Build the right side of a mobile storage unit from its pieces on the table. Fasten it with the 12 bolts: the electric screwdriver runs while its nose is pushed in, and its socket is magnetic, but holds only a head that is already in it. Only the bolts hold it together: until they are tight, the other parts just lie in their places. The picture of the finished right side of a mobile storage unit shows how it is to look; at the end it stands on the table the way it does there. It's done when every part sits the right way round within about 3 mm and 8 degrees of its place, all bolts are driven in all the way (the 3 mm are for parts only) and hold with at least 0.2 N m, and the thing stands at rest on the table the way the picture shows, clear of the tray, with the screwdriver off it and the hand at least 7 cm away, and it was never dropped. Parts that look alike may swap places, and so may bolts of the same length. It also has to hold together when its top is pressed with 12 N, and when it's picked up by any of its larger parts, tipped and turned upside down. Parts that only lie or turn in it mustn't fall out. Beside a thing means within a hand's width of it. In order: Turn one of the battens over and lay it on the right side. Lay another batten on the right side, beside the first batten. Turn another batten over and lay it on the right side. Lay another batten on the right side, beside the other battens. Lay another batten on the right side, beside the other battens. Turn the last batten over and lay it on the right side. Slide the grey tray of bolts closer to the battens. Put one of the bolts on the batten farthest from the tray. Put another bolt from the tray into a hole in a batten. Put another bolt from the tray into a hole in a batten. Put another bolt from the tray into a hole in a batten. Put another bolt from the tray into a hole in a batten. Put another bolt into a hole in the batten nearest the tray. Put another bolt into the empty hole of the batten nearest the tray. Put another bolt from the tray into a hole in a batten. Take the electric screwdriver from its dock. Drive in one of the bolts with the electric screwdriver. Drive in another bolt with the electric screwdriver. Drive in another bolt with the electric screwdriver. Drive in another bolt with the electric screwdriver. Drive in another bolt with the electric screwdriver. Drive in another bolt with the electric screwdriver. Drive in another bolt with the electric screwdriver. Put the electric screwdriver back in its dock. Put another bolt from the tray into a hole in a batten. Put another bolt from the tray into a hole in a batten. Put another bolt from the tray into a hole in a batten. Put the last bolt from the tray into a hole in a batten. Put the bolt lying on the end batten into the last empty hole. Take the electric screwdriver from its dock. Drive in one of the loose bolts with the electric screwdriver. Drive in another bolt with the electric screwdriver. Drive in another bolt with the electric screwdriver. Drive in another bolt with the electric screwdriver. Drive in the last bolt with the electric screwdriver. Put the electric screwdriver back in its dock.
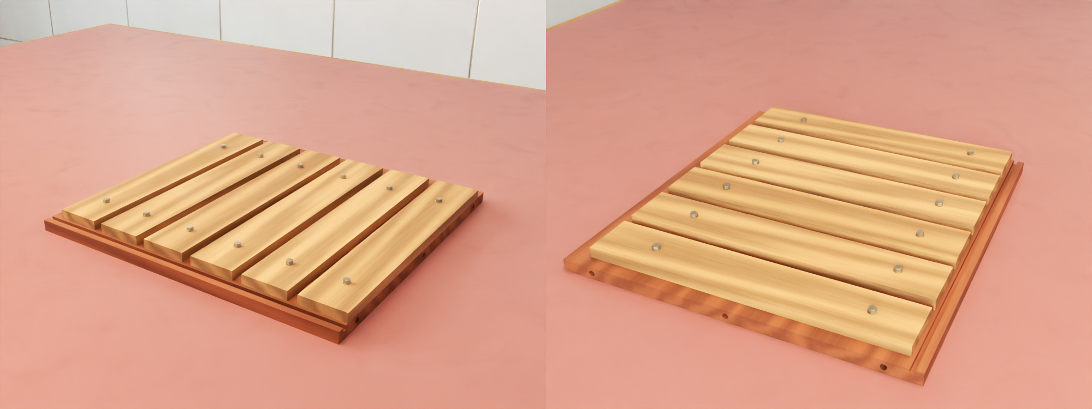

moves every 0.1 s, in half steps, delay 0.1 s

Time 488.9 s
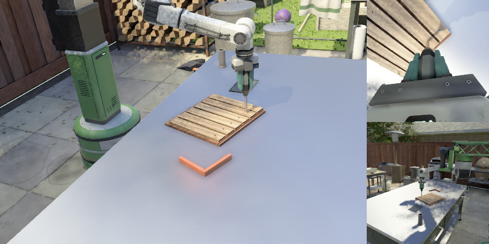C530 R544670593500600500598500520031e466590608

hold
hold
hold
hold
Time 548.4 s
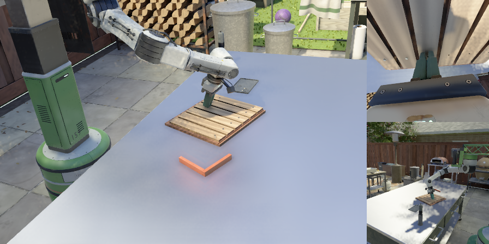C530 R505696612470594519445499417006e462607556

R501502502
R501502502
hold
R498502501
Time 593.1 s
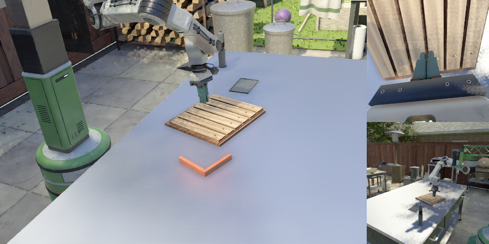C530 R500689604502599486437490423006e469576561

R426502434538520526500
R433502440534520523500
R442504447530518519500
R451506457525516514500
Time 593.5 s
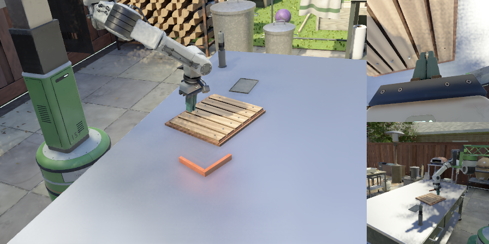C530 R486689590484598513428497431006e444581546

R462510465520512512500
R475514477513508507500
R487518487506504504500
R493520495
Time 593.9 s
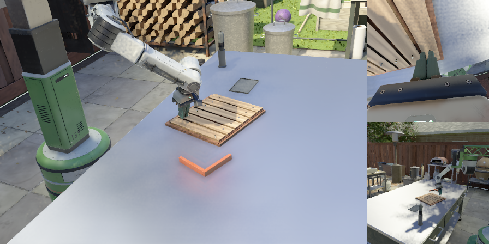C530 R479691584479594526423500437006e430587541

R499516498
R500508500
hold
hold
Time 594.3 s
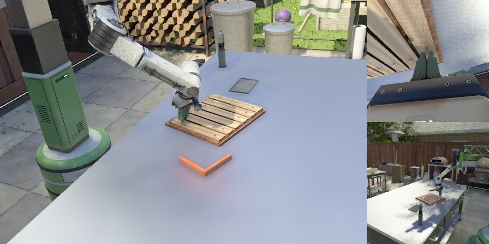C530 R478694583478594527423500437006e430590541

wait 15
R498504501501500502500
R498508501
R501508502
R500506500
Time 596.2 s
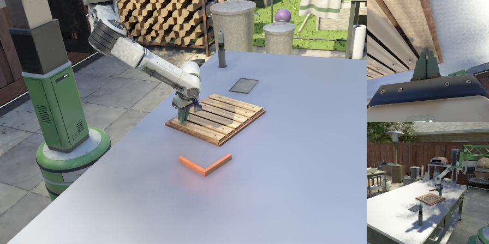C530 R478695583478594527423500437006e430591541

R500504500
R500504500
R500504500
R500504500e493512499
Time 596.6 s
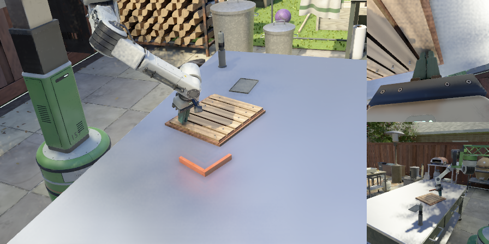C530 R478696583478594527423500437006e431592541

hold
hold
hold
R498502501
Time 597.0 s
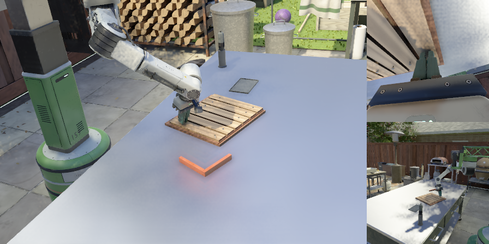C530 R478697583478594527423500437006e430593541

hold
hold
R500502500
R500502500500500500515
R500500500500500500507
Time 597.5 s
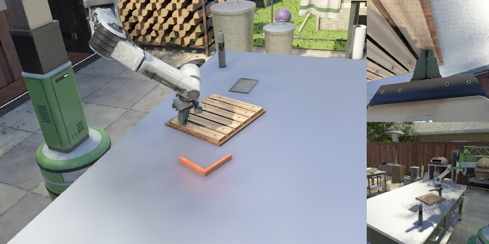C530 R478697583478594527423500437006e430593541

hold
hold
hold
hold
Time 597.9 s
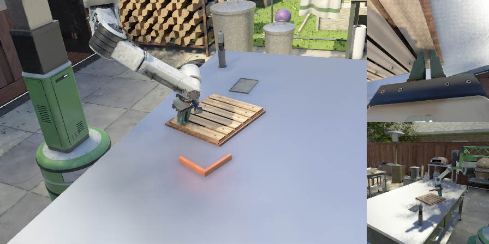C530 R478697583478594527423500437021e430593541

hold
hold
hold
hold
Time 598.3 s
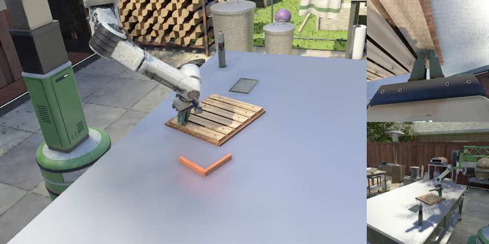C530 R478697583478594527423500437013e430593541

hold
hold
hold
hold
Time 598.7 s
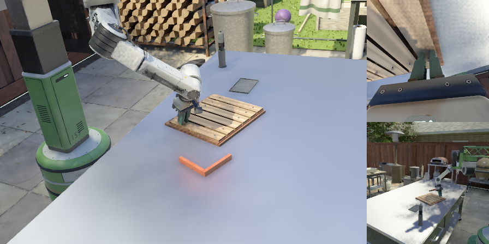C530 R478697583478594527423500437013e430593541

hold
hold
hold
hold
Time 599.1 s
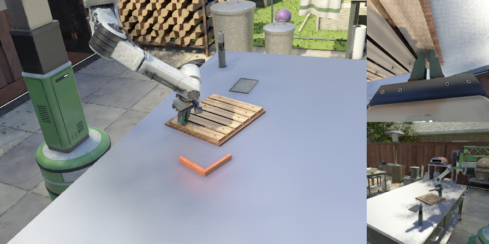C530 R478697583478594527423500437013e430593541

hold
hold
hold
hold
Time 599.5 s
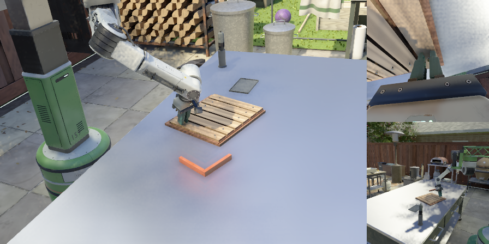C530 R478697583478594527423500437013e430593541

hold
hold
hold
hold
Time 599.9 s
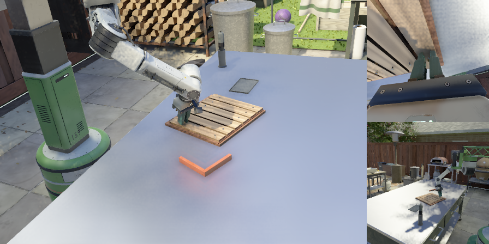C530 R478697583478594527423500437013e430593541

hold
hold
hold
hold
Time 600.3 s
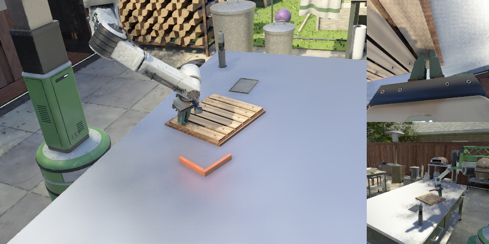C530 R478697583478594527423500437013e430593541

hold
hold
hold
hold
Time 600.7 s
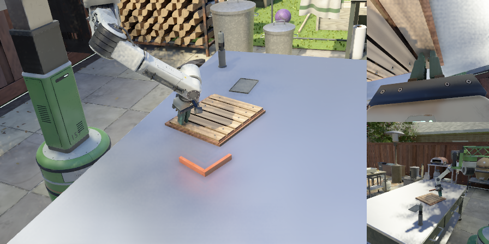C530 R478697583478594527423500437013e430593541

hold
hold
hold
hold
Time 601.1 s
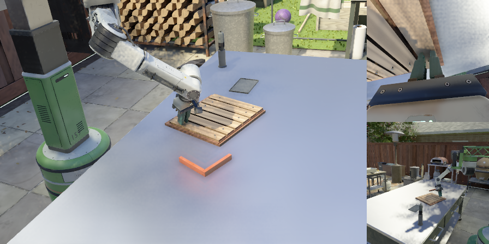C530 R478697583478594527423500437013e430593541

hold
hold
hold
hold
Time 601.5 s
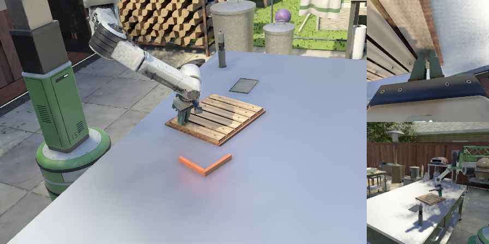C530 R478697583478594527423500437013e430593541

hold
hold
R498496501
R498482501
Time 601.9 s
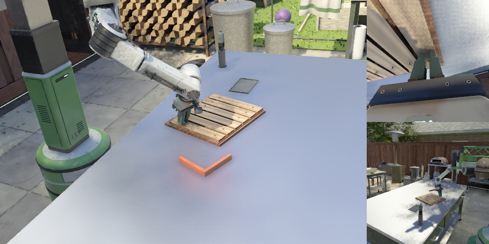C530 R478697583478594527423500437013e430593541

R504470498496502497500
R511468495489506492500
R521474487481510485500
R531480482471516479500
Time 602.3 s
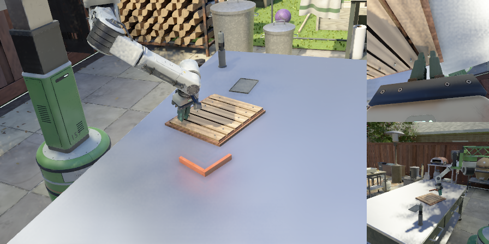C530 R479693583481595524421500438013e429588541

R538486478462520474500e519458511
R544490476455522473500e531466513
R542494472453524474500
R544494471452524475500e556494517
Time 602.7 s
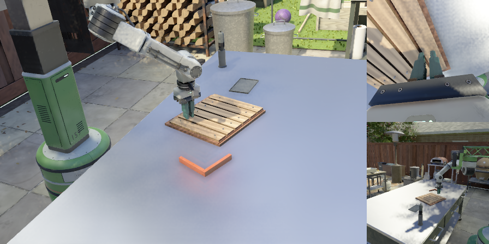C530 R486690578499600500414499449013e433580543

R541496470450524476500e557518516
R541496470449524479500
R540492473448524482500
R538490474446524482500
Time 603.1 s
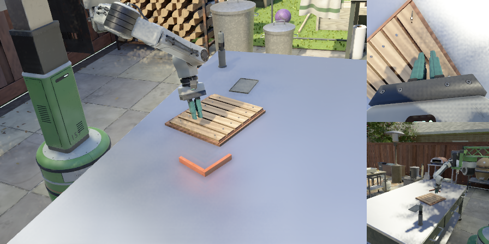C530 R495689572513593465406500465013e445580547

R536494473445524485500e591548543
R534494474447524489500e579568541
R528496477449522492500
R522498482455520496500
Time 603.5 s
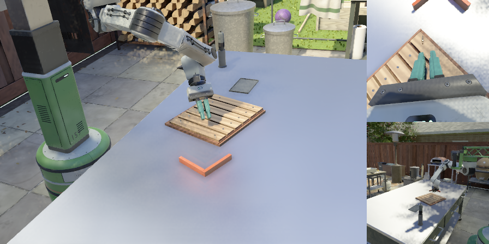C530 R503687567513572432402501481013e463589555

R517504485463516498500
R513508487470514499500
R509514491479510499500
R504516498
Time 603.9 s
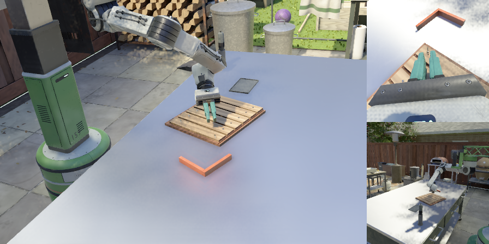C530 R507688563506551414400500493013e474599564

R500516500496500500500
hold
R500502500500500500500
hold
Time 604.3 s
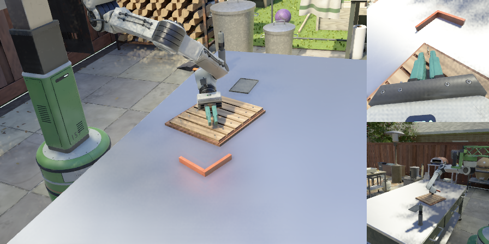C530 R508691563504546411400500495013e477603567

hold
hold
hold
hold
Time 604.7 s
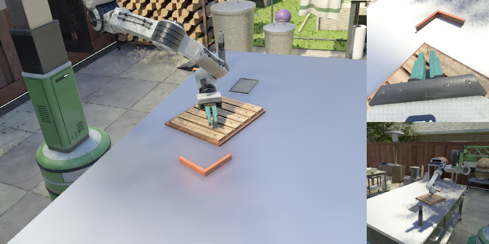C530 R508691563504547412400500495013e477603567

hold
hold
hold
hold
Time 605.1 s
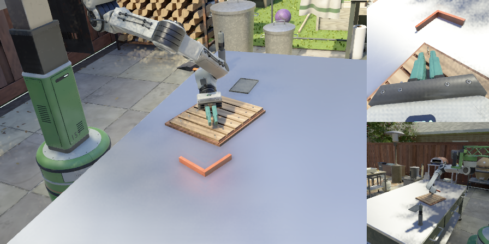C530 R508691563504547412400500495013e477603567

hold
hold
hold
hold
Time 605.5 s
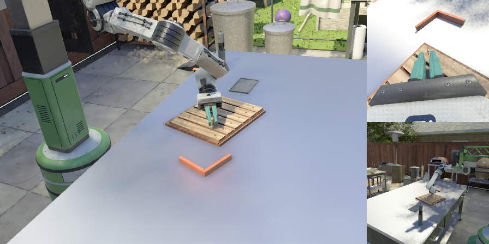C530 R508691563504547412400500495013e477603567

hold
hold
hold
hold
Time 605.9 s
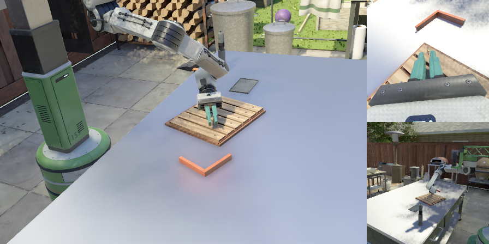C530 R508691563504547412400500495013e477603567

hold
hold
hold
hold
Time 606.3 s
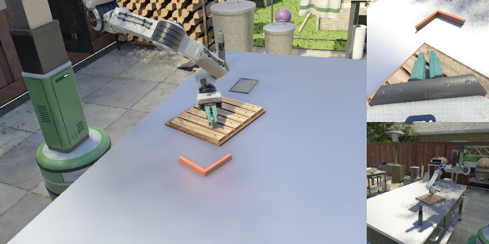C530 R508691563504547412400500495013e477603567

hold
hold
hold
hold
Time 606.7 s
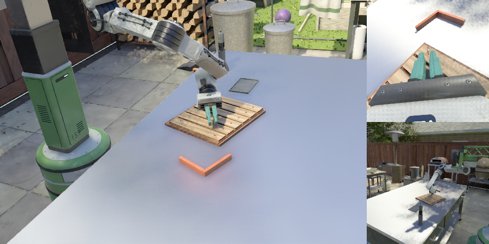C530 R508691563504547412400500495013e477603567

hold
hold
hold
hold
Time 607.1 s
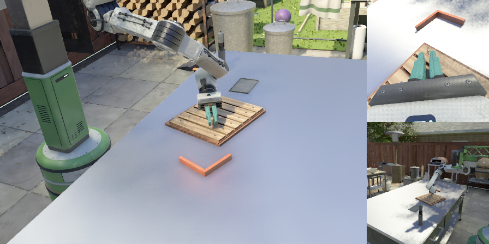C530 R508691563504547412400500495013e477603567

hold
hold
hold
hold
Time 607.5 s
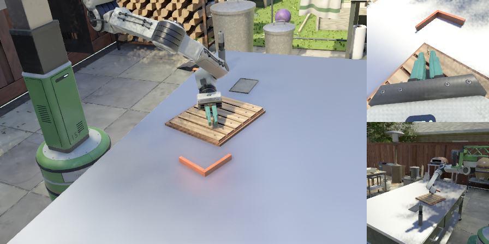C530 R508691563504547412400500495013e477603567

hold
hold
hold
hold
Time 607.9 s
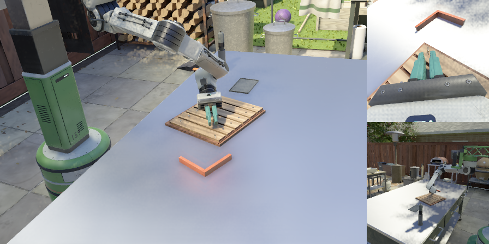C530 R508691563504547412400500495013e477603567

hold
hold
hold
hold
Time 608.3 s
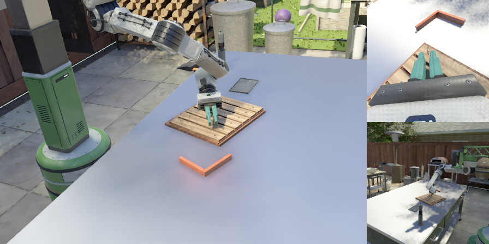C530 R508691563504547412400500495013e477603567

hold
R499500494
R500502482
R502506468
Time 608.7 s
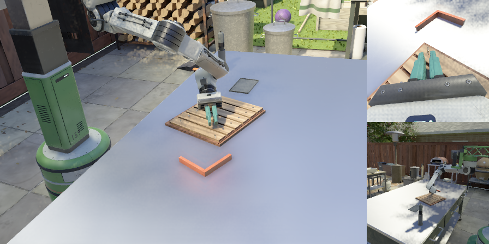C530 R508691563504547412400500495013e476603566

R502510456
R502512456
R502514463
R501514475
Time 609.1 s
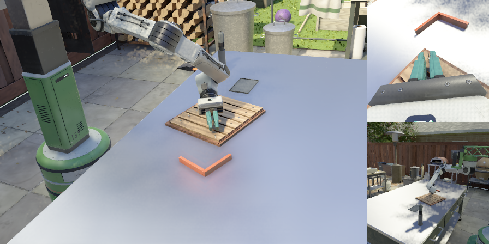C530 R509693555504547412400500495013e474603564

R501514488
R501510497
hold
hold
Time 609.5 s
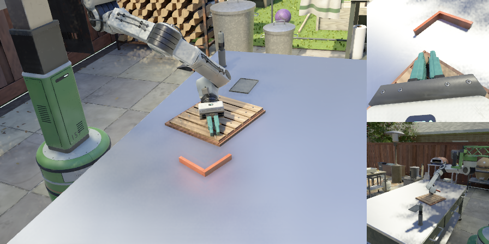C530 R509696551504547412400500495013e473604563

R498500501500500500494
hold
hold
hold
